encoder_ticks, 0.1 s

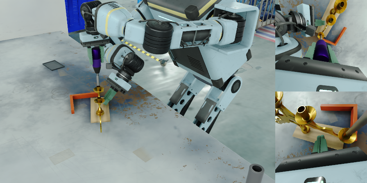R joints 83 14 -83 108 10 -95 83, 512 8 783, 71 2 -71, 3 -100 0, 0. L joints 122 0 -82 75 90 -100 -24, 510 -59 951, -1 2 -100, 99 -17 -1, 36. Torso joints 366. Base. Camera 1000 1012 1442, -48 -73 -48, -84 54 1
2998,2204,1105,3281,2164,972,2991,0,3439,2051,1116,2905,3073,914,1771,36,366,0,0,2048

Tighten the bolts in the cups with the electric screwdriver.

2998,2204,1105,3281,2164,971,2991,5,3443,2048,1115,2903,3072,910,1772,0,366,0,0,2048
